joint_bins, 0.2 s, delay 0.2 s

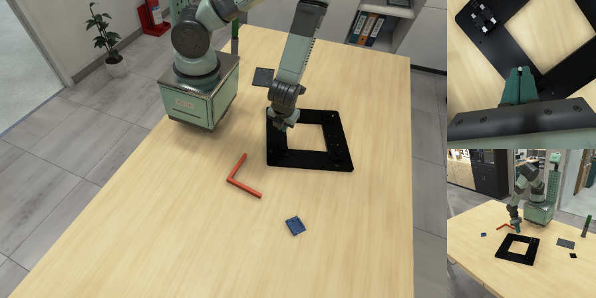R joints -20 50 -34 135 94 45 3, 332 -13 89, 7 34 -94, 98 -17 1, 6. Camera 394 -654 743, -26 55 -79, 91 42 -1

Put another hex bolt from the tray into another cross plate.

150 136 133 136 157 149 120 16
